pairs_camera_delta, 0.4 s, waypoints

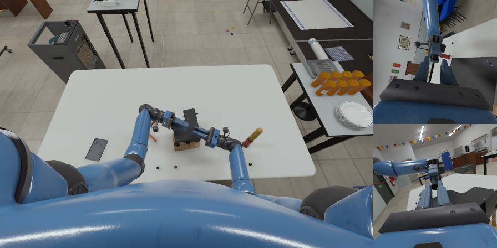R 48 36 800, -93 -38 0, 32 -78 53, 16. L -5 15 799, 93 37 1, -21 50 84, 30. Base. Camera 977, 0 -46 -89

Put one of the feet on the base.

R: position x=+0 y=+0 z=+0 grip=-16 | L: position x=+28 y=+14 z=+0 grip=-4 | base forward=+0 left=+0 turn_left=+0.0
